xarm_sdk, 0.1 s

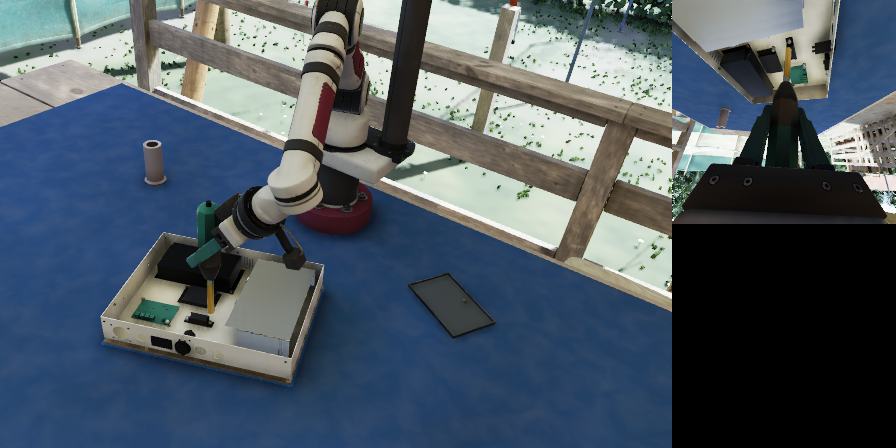R 433 27 167, 1 -65 -76, 100 3 0, 34. Camera 969 546 768, -71 -39 -58, -54 84 9
arm.set_servo_cartesian([432.6, 27.4, 167.0, -179.7, 40.4, 91.7])
arm.set_gripper_position(359)

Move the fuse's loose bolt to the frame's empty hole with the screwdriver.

arm.set_servo_cartesian([432.1, 27.6, 159.6, -179.6, 40.7, 91.5])
arm.set_gripper_position(0)
